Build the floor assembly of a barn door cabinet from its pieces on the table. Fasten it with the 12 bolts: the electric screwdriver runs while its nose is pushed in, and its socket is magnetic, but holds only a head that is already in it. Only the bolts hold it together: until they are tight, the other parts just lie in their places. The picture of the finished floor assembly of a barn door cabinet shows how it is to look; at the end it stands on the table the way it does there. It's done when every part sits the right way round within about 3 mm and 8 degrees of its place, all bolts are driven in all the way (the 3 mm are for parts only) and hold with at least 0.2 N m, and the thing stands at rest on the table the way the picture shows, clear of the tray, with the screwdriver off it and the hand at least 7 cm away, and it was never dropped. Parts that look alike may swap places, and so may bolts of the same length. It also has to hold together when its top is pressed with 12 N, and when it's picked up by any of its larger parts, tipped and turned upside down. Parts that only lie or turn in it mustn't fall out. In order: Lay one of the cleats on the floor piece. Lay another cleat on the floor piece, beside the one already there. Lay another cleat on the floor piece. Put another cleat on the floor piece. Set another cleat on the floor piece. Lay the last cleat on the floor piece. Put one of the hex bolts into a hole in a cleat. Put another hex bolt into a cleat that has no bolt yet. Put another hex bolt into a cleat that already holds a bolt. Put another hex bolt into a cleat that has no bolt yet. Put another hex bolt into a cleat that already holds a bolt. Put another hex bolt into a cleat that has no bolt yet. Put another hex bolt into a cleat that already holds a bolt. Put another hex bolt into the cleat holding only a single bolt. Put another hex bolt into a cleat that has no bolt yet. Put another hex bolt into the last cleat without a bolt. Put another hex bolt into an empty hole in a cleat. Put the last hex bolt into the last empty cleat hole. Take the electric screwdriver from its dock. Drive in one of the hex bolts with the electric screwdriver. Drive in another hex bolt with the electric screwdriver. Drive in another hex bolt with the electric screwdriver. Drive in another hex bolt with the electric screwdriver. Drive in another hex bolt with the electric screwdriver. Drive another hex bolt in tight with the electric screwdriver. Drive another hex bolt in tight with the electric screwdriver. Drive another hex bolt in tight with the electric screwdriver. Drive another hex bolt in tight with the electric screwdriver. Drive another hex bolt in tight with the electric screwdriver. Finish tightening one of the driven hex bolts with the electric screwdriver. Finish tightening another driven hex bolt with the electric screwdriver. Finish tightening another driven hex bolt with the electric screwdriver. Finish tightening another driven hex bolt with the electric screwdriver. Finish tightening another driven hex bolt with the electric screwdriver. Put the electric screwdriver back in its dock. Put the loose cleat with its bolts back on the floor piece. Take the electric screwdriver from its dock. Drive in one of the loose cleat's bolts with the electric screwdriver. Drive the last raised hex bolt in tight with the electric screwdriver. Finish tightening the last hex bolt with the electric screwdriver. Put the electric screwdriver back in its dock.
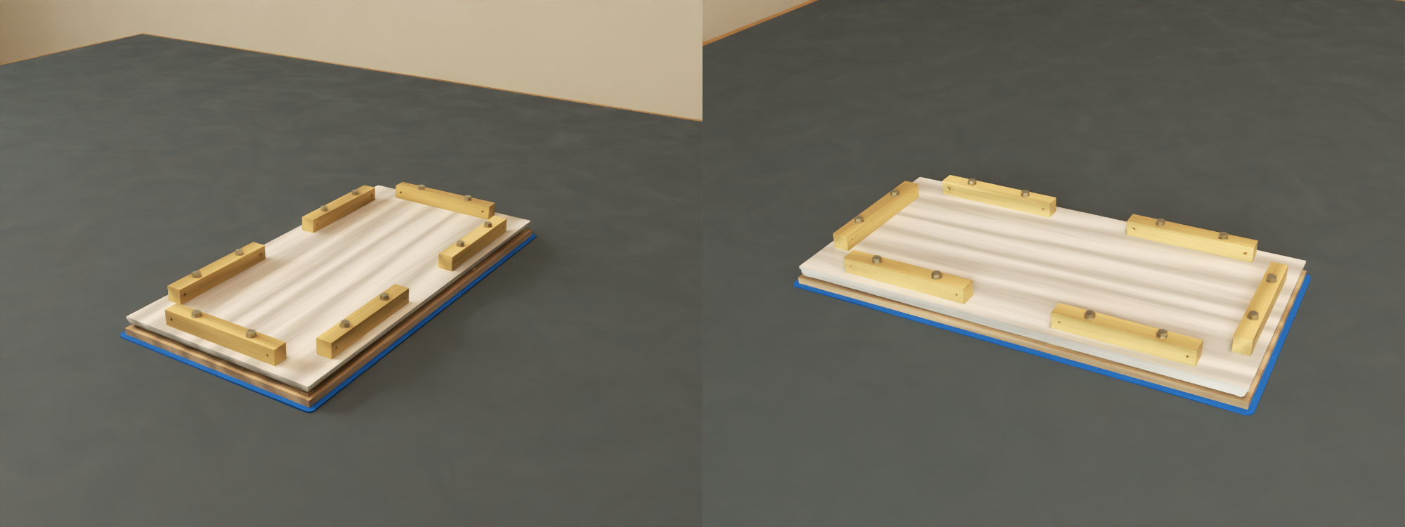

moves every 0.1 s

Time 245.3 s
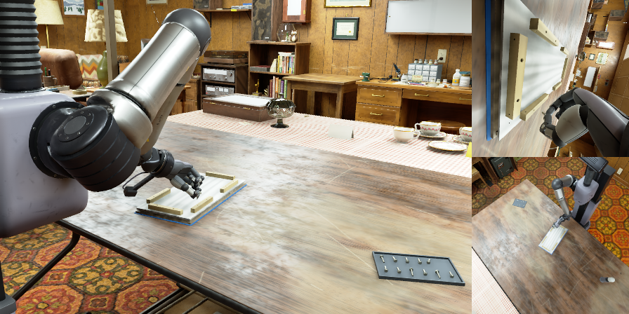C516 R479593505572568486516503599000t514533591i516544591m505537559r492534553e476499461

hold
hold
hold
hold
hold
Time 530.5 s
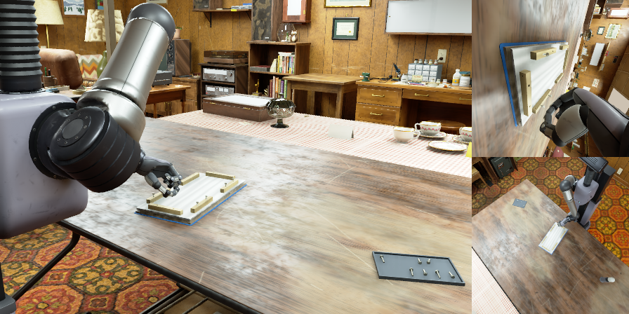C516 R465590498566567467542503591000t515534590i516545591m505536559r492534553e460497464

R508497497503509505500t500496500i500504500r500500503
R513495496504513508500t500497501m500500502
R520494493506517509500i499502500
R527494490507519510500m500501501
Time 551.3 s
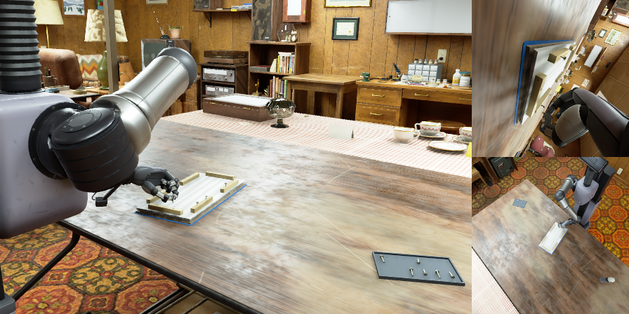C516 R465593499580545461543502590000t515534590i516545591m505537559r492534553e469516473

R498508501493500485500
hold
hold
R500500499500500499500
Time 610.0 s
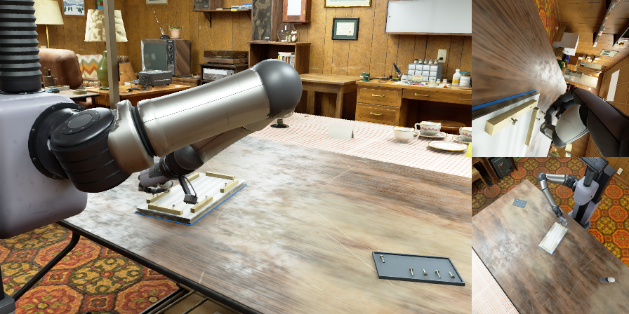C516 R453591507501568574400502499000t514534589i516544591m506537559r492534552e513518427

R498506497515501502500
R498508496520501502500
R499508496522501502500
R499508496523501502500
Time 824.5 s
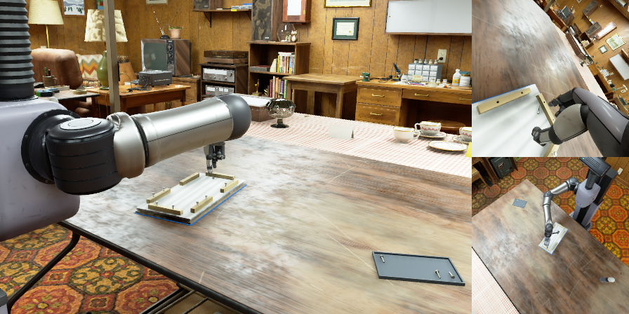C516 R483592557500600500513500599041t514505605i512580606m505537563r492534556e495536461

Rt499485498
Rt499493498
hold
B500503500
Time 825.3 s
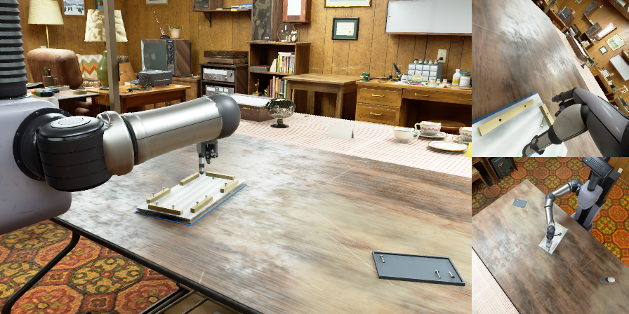C516 R475591563500600500513500599061t512489603i512589604m505537563r492534556e487536467

B500554500
B500547500
B500534500
B500517500
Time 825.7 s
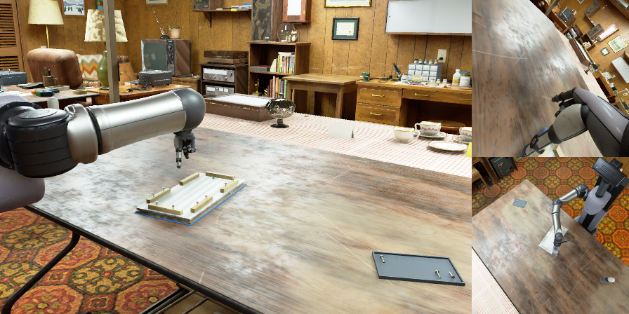C516 R459592575501600500513500599061t512489603i512589604m505537563r492534556e472536479

hold
hold
hold
hold
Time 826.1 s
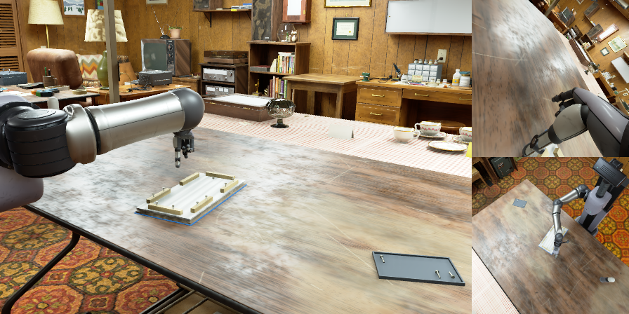C516 R459591575500600500513500599061t512489603i512589604m505537563r492534556e471536480

hold
hold
hold
hold
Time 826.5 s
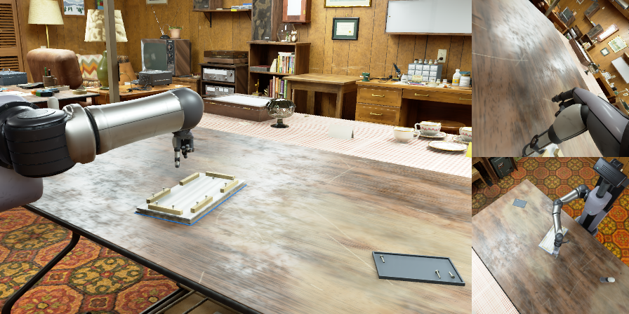C516 R459592575500600500513500599061t512489603i512589604m505537563r492534556e471536480

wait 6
R499499500500501500500t500507501i500494501
R499498499500503500500t500511499i500489497
R500498499500507501500t500513494i500488493
R501497498501512502500i500490489
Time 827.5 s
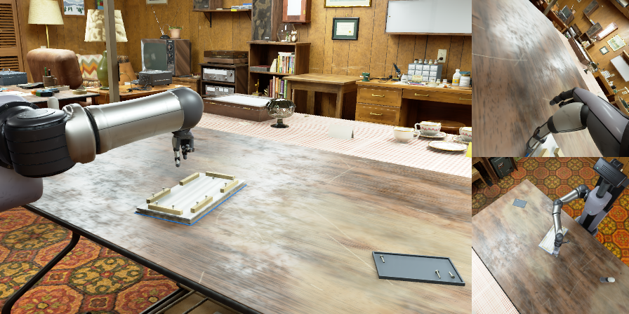C516 R459591575500600500516500599045t512499602i512576603m505537563r492534556e471535480

R502496497501517502500t501504495i501491489
R504496495501521503500i501490493
R507496493501524503500t499496490i501490497
R509497492501525503500t499501488i501491499
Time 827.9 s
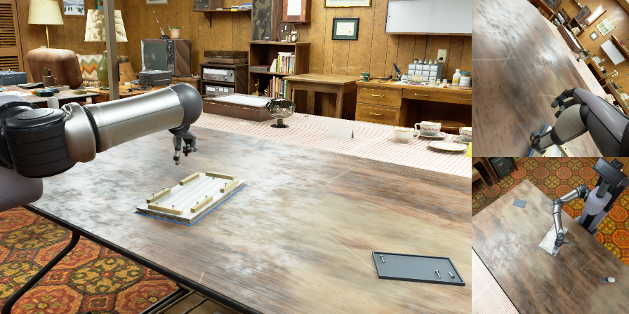C516 R460590574497600501535500594032t513506599i514564592m505537563r492534556e471533479

R511497491502525503500t500509491i501488500
R512498490502525503500t500510494i501489500
R513498489502525503500t501509497i501495500
R514499488502525503500t501511499i500496500
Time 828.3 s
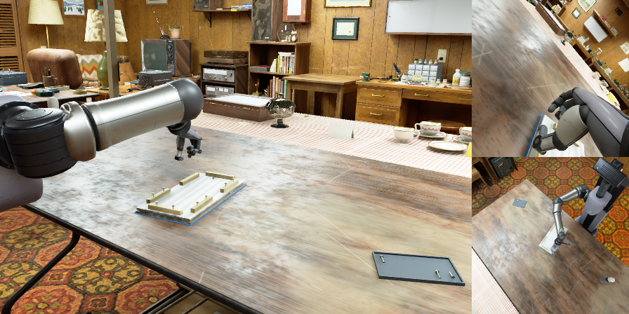C516 R464590572494600504559500581016t513516591i515552592m505537562r492534556e471531478

R514500488502525502500t501509500i500498500
R515500487502525502500t501509500
R515501486503524502500t500499499i501496498r500500499
R516501486503524502500t501505497i502491495m500500498r500500498
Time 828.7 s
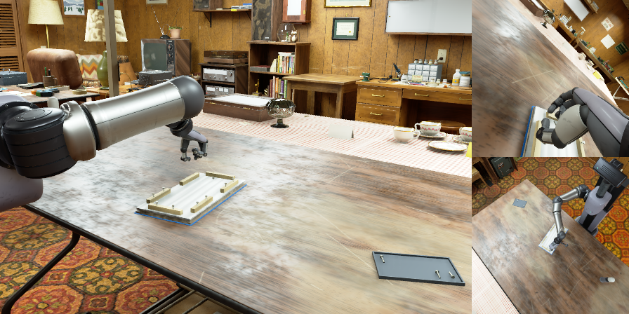C516 R468590568493599508579500562006t514525590i515550592m505537562r492534556e472530477

R516502486503525502500t501511494i503486491m500500497r500500497e504502496
R516502486503525501500t502516493i503486491
R515503486503525501500t501511495i501493496m500500497r500500498
R514503487503525501500t499497502i498509505m500500502r500500502
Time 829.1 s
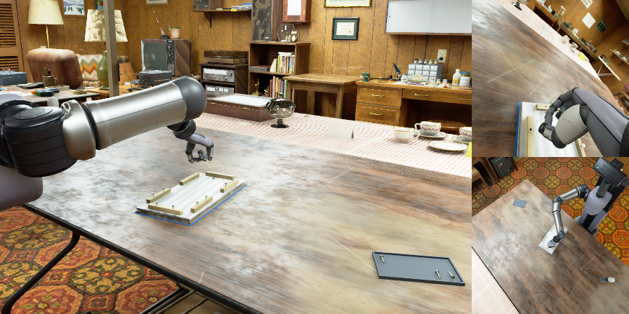C516 R473591564494599513591500542000t515532587i517541587m505537560r492534553e473530476

R513503488503525501500t499496503
R512504489503525501500
R511504490503525500500t500498502m500500502
R509504491503525500500m500500501
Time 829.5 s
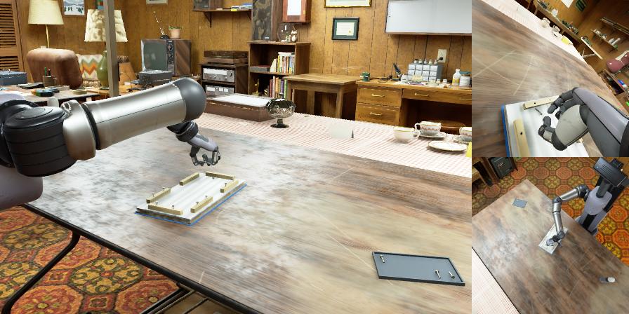C516 R478592561497598518599501513002t514529590i515550591m505536562r492534555e473531477

R508504492504524500500
R506504494504524499500
R504504496503522499500
R502503498502518499500
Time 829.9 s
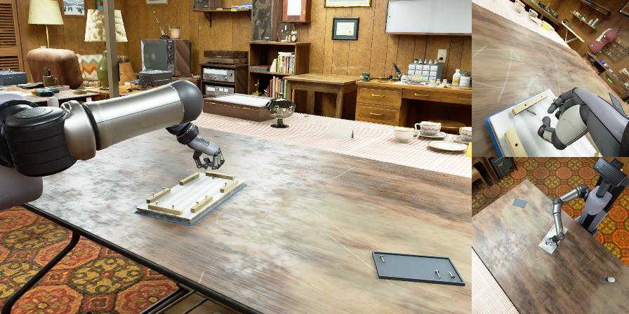C516 R481594559503597522599500487002t514528590i515550591m505536562r492534555e471532480

R500502498501513499500
R499501499501507500500
hold
hold
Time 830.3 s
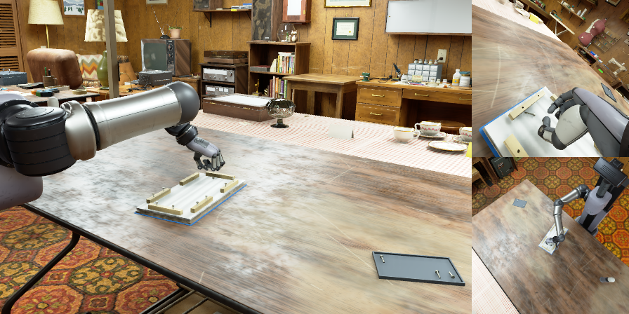C516 R481595558505597523597500476002t514528590i515550591m505536562r492534555e469533481

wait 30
R499500500
R500501503
R501503506500501500500
R502505511500502500500
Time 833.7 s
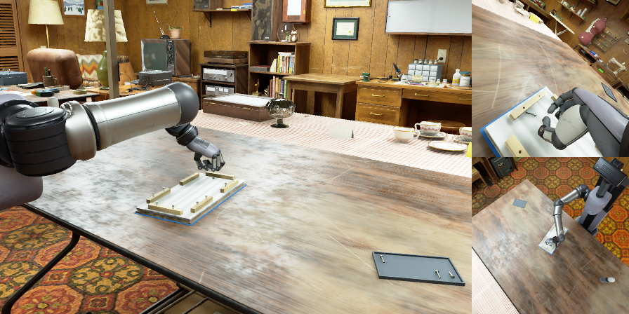C516 R481595559505597523597500476002t514528590i515550591m505536562r492534555e469534482

R503508514
R502510513500502499500
R502512510
R501513506
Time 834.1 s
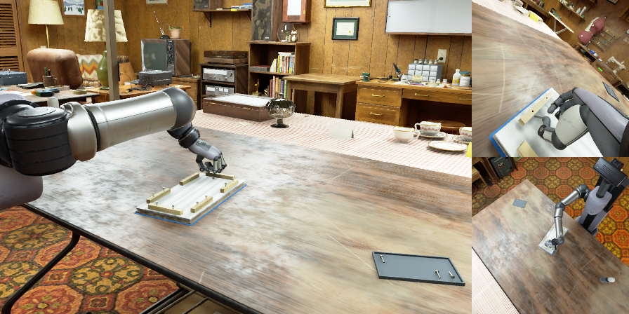C516 R482598563506597522596500474002t514528590i515550591m505536562r492534555e465537486

R501512503
R499510501
R499507500
R499505499
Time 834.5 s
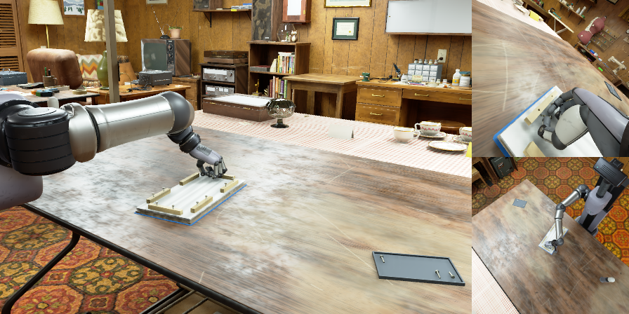C516 R483602564506597522596500473002t514528590i515550591m505536562r492534555e464539487

hold
hold
hold
Rt500505500i501495500
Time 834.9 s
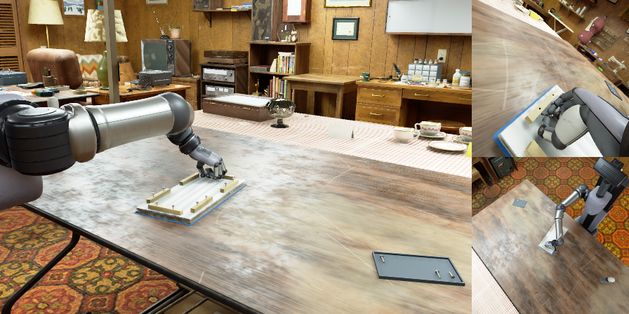C516 R483603564506597523596500473002t515529590i515550591m505536562r492534555e464540487

R499500500
hold
Rt500503500i500496500
Rt500499500i500499500m500500499
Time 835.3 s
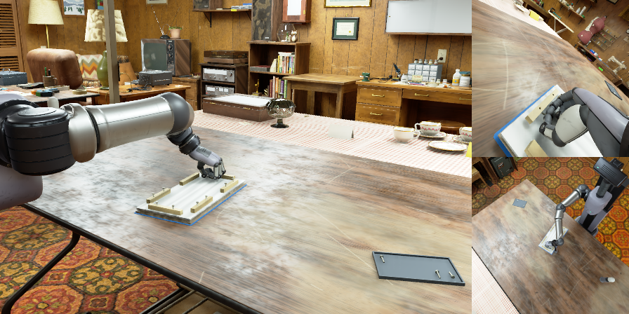C516 R483603564506597523596500473000t515533590i516545592m505536562r492534555e464540487

Rt500500499m500500498r500500499
Rt500501499i500499499r500500498
Rm500500498
hold
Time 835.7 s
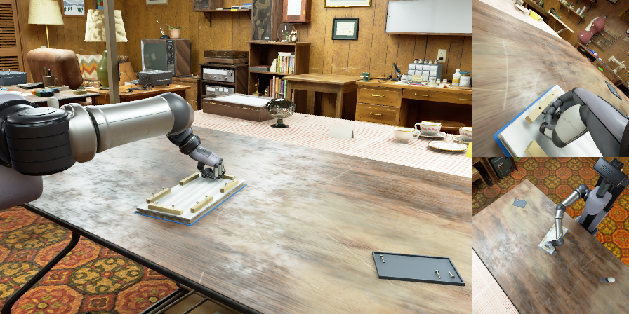C516 R483603564506597522596500473000t515533589i516544591m505537560r492534553e464540487

hold
Rm500500499
hold
hold
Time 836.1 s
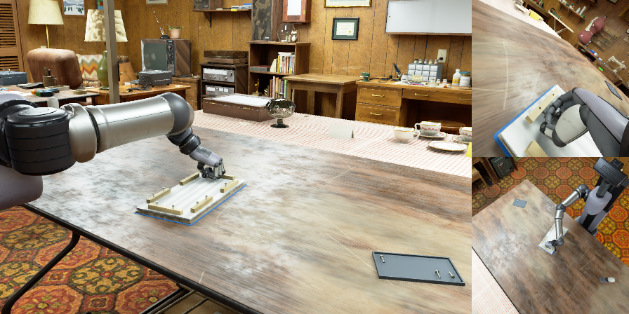C516 R483603564506597522596500473000t515534589i516543591m505537559r492534553e463540487

hold
hold
R500498499
R499496499
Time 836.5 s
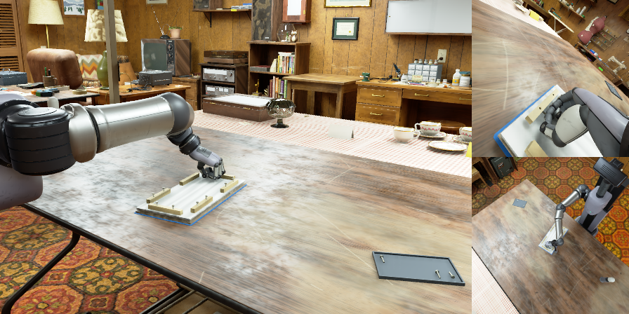C516 R483603564506597522596500473000t515534589i516543591m505537559r492534553e464540487

R499492499
R499488499
R499487500
R500489500
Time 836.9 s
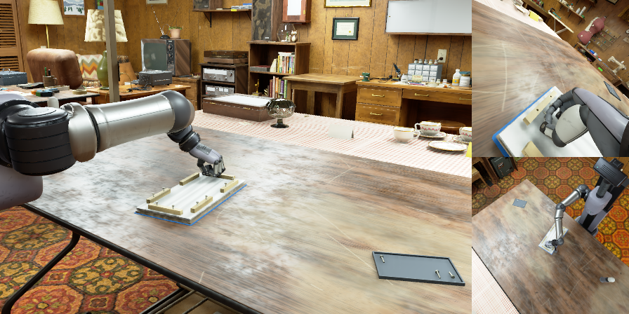C516 R483600564506597522596500473000t515534589i516543591m505537559r492534553e464538487

R500492500
hold
R499498500
hold
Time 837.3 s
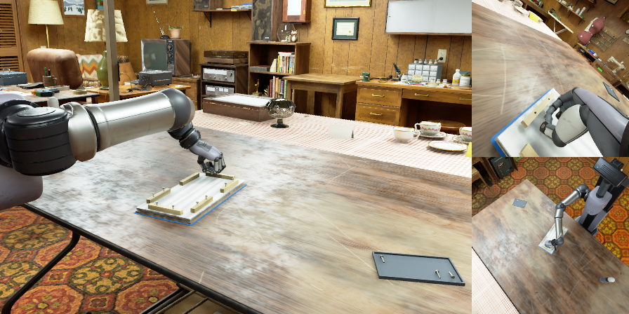C516 R483599564506597522596500473000t515534589i516543591m505537559r492534553e464537486

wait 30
R499498500
R499497500
R499493500500499500500
R498489500500496500500
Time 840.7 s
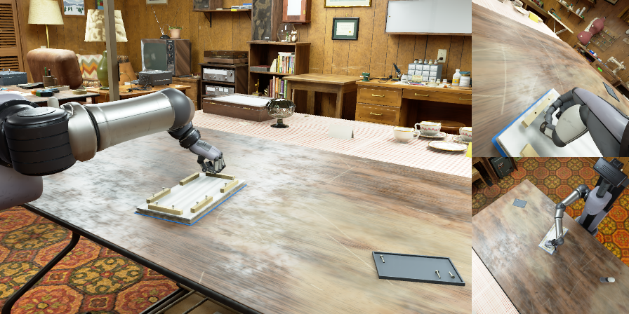C516 R483598564506597522596500473000t515534589i516543591m505537559r492534553e464537487

R495484503500492500500
R488481507500487500500
R479482512500484500500
R470487518500484500500e494497504
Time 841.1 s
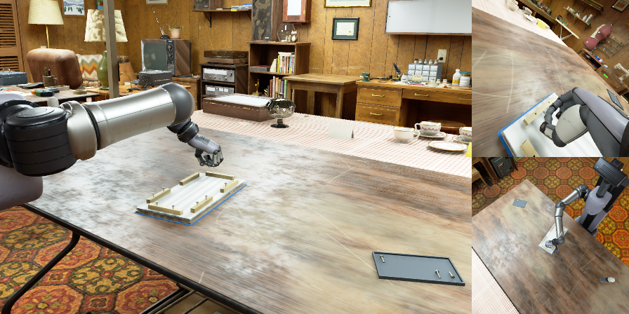C516 R480593566504597523599500484000t515534589i516543591m505537559r492534553e465534485

R463491523500485500500
R458495526500486500500
R458499526501486500500
R459505524501486500500
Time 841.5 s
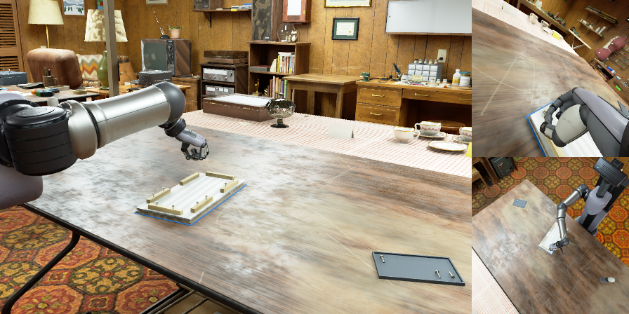C516 R468591573500597523600500500000t515534589i516543591m505537559r492534553e460534489

R465512521501486500500
R472521518500486500500
R480527513500486500500
R486531508500487500500
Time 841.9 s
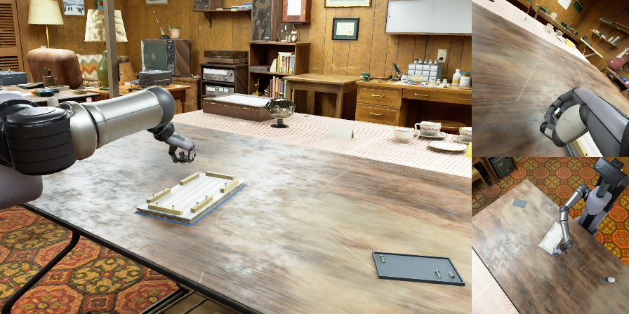C516 R459597580496597523599500515000t515534589i516543591m505537559r492534553e455538493

R491528504500490500500
R496522502500493500500
R498514501
R499509500
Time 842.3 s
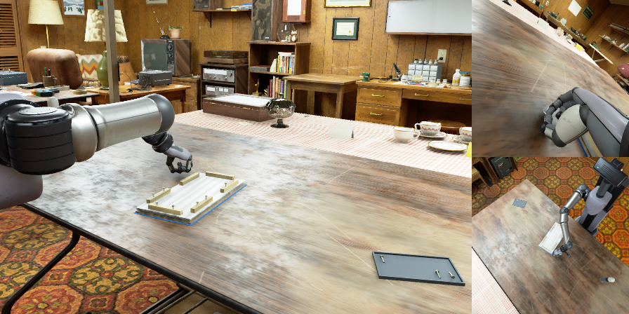C516 R457605581494597522597500525000t515534589i516543591m505537559r492534553e454542493

hold
hold
hold
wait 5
Rt500498501i500503501m500500502r500500501
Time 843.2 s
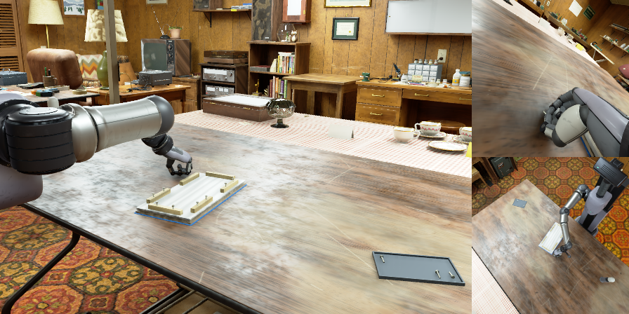C516 R457606581494597523597500525000t515534589i516543591m505537559r492534553e454542493

Rt500497501i499505501m500500503r500500502
Rt500496501i499505501m500500503
hold
Rt500499500
